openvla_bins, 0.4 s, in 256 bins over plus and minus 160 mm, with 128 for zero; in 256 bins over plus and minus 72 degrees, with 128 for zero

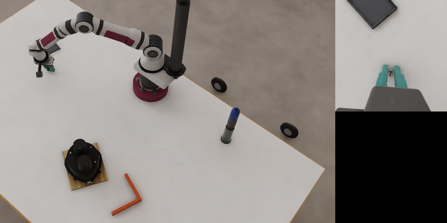R -563 -205 2076, -1 24 97, 99 16 -3, 13. Camera 1655, 6 -56 -83

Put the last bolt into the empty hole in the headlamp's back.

128 123 121 121 127 128 41
